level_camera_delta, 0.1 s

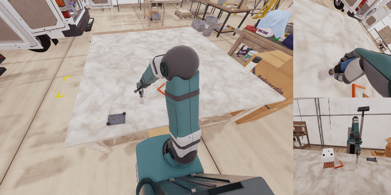R -46 644 534, 9 99 -5, -45 9 89, 28, tips 15 26 124, 24 69 125, 7 69 124. Base. Camera 801, 0 80 59, 100 0 0

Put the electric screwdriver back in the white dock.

R500509499500500500485t503528490i498487497m499487496 B500500500
